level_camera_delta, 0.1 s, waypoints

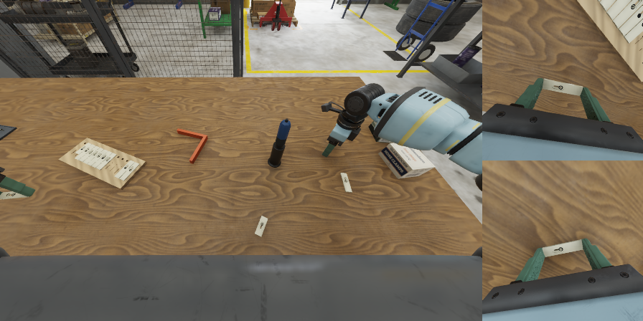R 342 474 397, 2 100 3, 64 -4 77, 72. L -605 395 173, 1 100 1, 99 -1 10, 72. Base. Head 0 55. Camera 1248, 0 82 57, 100 0 0

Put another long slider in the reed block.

R501501501501500500496 L500500500499500500496 B500500500 E498499
